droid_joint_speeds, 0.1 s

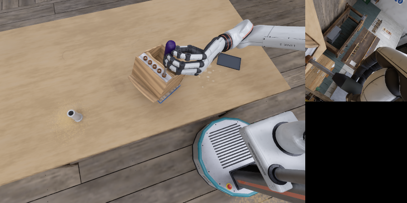R joints -26 15 107 73 84 123, 522 510 343, 51 86 -6, -86 51 -4, 29, tips 21 41 176, 30 92 178, 6 92 178, -18 91 172, -39 89 155. Torso joints 415. Base. Camera 198 706 838, 32 -14 -94, -32 -95 3

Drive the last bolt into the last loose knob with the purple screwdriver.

[0.01, 0.03, -0.05, -0.02, 0.01, 0.01, 0.89, 0.000, 0.000, 0.000, 0.000, 0.000, 0.000, 0.000, 0.000, 0.000, 0.000, 0.000, 0.000, 0.000, 0.000, 0.000, 0.000, 0.000, 0.000, 0.00]
